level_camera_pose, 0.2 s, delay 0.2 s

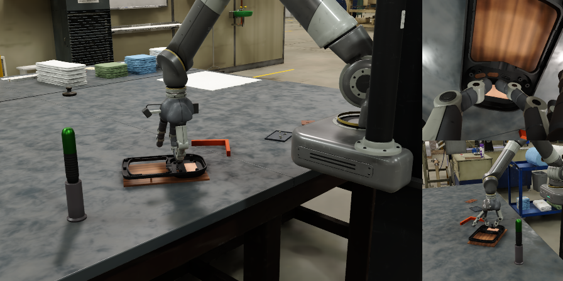R -105 477 1397, 0 100 -2, -33 2 95, 4, tips 0 -13 175, 30 116 164, 0 14 177, -30 116 164. Base. Camera 542, 0 30 95, 100 1 0
R474619599500600498467502595004t500500500i500500500m500500500r500500500 B500500500

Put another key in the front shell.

R474622599500600498467501595004m500499500
